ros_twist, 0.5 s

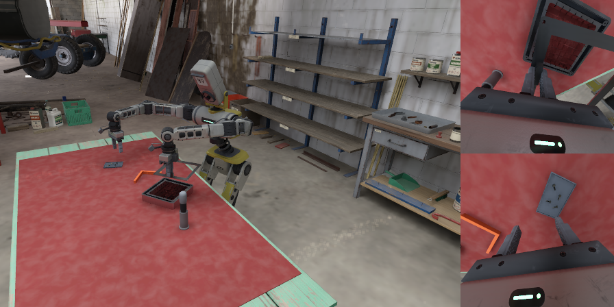R 465 -450 132, 0 0 -100, -13 -99 0, 70. L 546 120 183, -1 -1 -100, -94 -35 1, 12. Base. Camera 1442 1155 894, -74 -54 -40, -61 80 3

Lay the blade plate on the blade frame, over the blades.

right_twist: {linear: {x: 0.037, y: 0.038, z: 0.002}, angular: {x: 0.00, y: 0.00, z: 0.07}}
right_gripper: {position: 0.070}
left_twist: {linear: {x: -0.011, y: 0.043, z: 0.000}, angular: {x: 0.00, y: -0.01, z: 0.10}}
left_gripper: {position: 0.000}
cmd_vel: {linear: {x: 0.058, y: -0.005}, angular: {z: -0.393}}
